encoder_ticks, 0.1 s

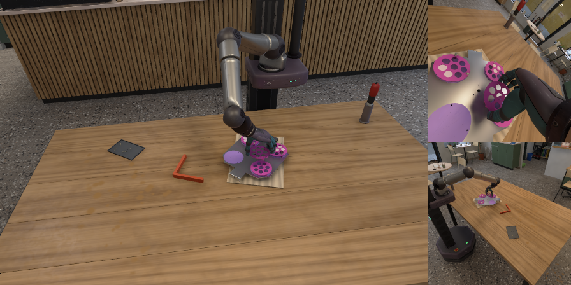R joints 49 69 43 65 -10 79 -120, 541 -162 82, -2 1 -100, -22 97 1, 80, tips 15 -1 124, 21 93 126, 4 95 125, -13 90 121, -28 90 109. Torso joints 670. Base. Camera 1454 -401 877, -78 5 -62, 10 99 -4
2605,2831,2539,2787,1938,2948,684,80,15,-1,124,21,93,126,4,95,125,-13,90,121,-28,90,109,670,0,0,2048

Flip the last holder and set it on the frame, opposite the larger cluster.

2638,2854,2524,2733,1909,3017,602,66,15,8,124,20,89,126,4,90,125,-12,90,122,-28,90,109,670,0,0,2048
